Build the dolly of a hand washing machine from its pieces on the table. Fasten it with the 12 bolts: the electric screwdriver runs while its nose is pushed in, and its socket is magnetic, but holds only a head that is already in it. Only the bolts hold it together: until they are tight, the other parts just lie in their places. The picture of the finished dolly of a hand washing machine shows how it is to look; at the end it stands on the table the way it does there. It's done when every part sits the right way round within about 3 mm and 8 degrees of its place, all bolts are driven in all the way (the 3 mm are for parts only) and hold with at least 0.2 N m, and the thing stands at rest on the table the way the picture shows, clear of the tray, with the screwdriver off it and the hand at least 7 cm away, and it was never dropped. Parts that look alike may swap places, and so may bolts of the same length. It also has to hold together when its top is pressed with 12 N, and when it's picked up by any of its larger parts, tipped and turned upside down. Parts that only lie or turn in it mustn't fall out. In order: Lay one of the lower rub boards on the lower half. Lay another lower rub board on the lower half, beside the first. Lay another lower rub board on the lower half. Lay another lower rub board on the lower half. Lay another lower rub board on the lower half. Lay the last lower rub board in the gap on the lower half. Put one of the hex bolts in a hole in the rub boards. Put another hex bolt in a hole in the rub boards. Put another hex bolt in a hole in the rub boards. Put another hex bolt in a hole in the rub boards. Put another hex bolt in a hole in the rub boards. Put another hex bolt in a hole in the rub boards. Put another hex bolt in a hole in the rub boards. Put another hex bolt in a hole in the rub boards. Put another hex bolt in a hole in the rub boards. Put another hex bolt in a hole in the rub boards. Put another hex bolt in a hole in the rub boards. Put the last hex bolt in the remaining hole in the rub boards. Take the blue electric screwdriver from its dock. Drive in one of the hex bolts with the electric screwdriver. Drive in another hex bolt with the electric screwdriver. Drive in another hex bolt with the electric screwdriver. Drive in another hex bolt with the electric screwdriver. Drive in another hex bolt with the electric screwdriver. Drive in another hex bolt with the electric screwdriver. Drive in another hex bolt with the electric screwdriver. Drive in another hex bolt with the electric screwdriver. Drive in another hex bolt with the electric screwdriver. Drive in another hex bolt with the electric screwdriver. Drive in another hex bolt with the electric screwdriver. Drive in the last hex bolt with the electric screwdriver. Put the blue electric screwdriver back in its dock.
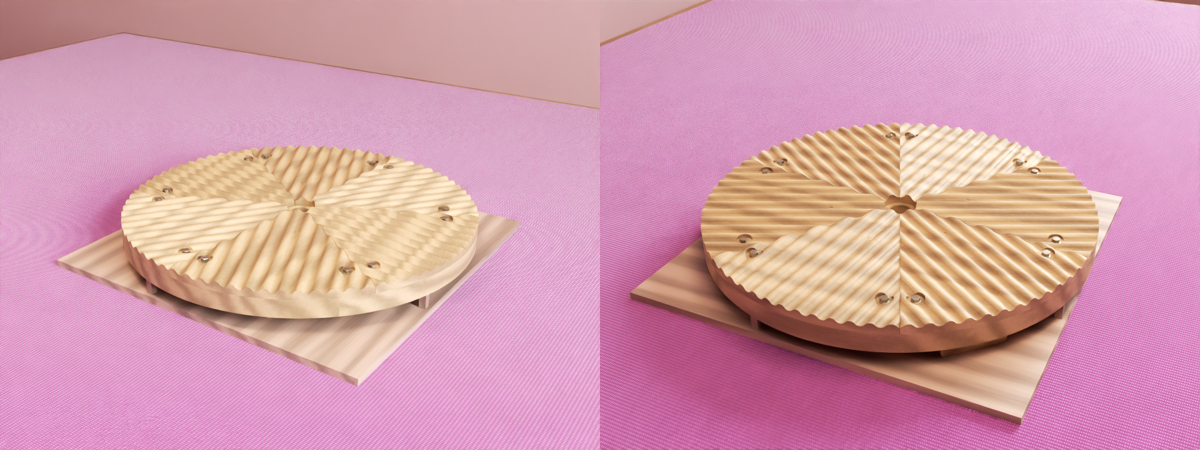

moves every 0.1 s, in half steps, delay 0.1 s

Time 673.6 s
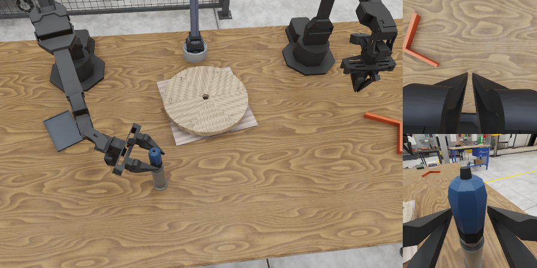C557 R475707357593528476473507404053 L626702421496599484401495490006

R491452506
R482450506
R474448509
R454442513
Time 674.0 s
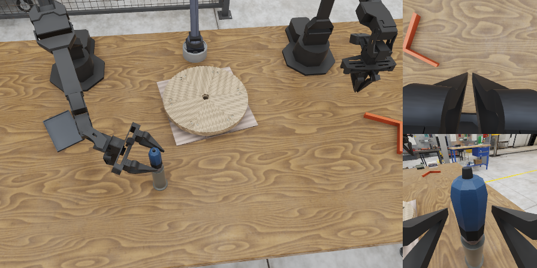C557 R474706357593528476473507404060 L626702421496599484401495490006

R437436517490500498500
R426432519
R426434521
R441442518
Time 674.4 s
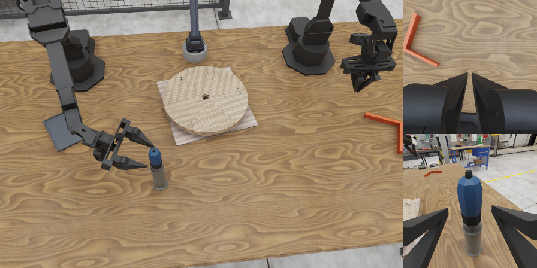C557 R466703359593528475473507404060 L626702421496599484401495490006

R458450516491498496500
hold
R490460508
hold
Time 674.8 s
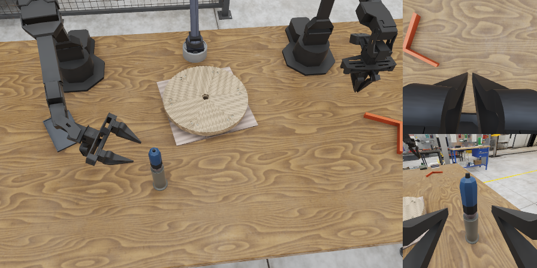C557 R458700361593528475473506404060 L626702421496599484401495490006

hold
R499462506492500498500
hold
hold
hold
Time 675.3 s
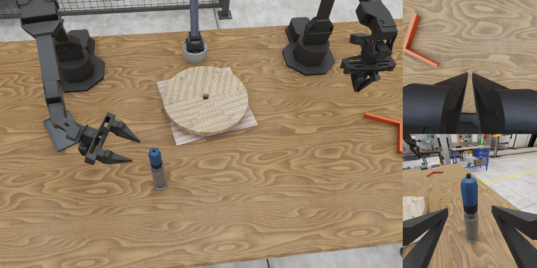C557 R458700361593528476473505404060 L626702421496599484401495490006

hold
hold
hold
hold
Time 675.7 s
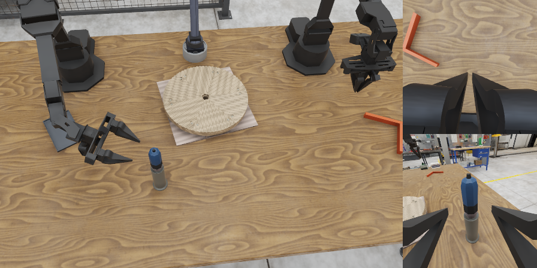C557 R458700361593528476473505404060 L626702421496599484401495490006

hold
hold
hold
hold
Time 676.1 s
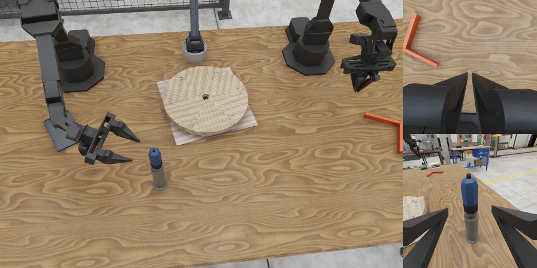C557 R458700361593528476473505404060 L626702421496599484401495490006

done
